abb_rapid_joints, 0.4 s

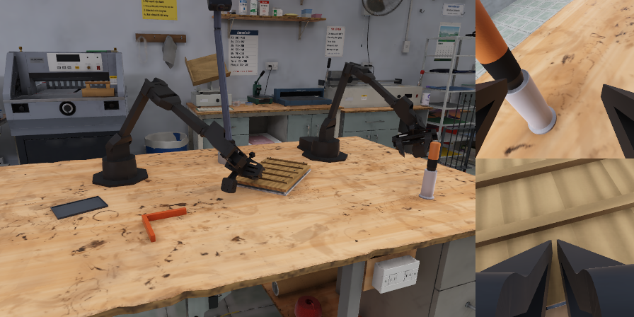R joints 44 37 86 57 59 -107, 330 -4 796, -37 65 -67, 87 49 0, 4. L joints -30 14 113 80 61 38, 519 529 893, 68 -60 -42, -73 -59 -33, 65. Camera 1417 -471 1230, -90 33 -29, 34 94 1
T_ROB_R: MoveAbsJ [44.1,36.5,85.9,57.1,58.9,-107.5], vmax, fine, tool0;
T_ROB_R: g_MoveTo 3.6;
T_ROB_L: MoveAbsJ [-29.6,14.4,113.5,79.7,60.7,37.7], vmax, fine, tool0;
T_ROB_L: g_MoveTo 64.9;

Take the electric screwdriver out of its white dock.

T_ROB_L: MoveAbsJ [-31.8,17.1,111.5,86.0,60.1,53.1], vmax, fine, tool0;
